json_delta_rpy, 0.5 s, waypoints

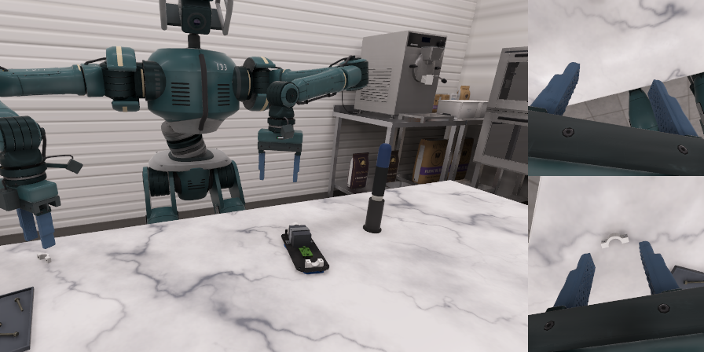R 384 -396 54, 0 1 -100, 77 63 1, 50. L 380 139 131, 0 1 -100, -50 -86 -1, 76. Base. Camera 1051 -213 373, -86 40 -31, 41 91 4

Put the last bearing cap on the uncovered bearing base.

{"right": {"position": {"x": -1.7, "y": 0.7, "z": -41.0}, "rotation": {"roll": -0.4, "pitch": 0.1, "yaw": 1.2}}, "left": {"position": {"x": 0.2, "y": 0.3, "z": 0.2}}, "base": {"forward": 0.0, "left": 0.1, "turn_left": 0.0}}
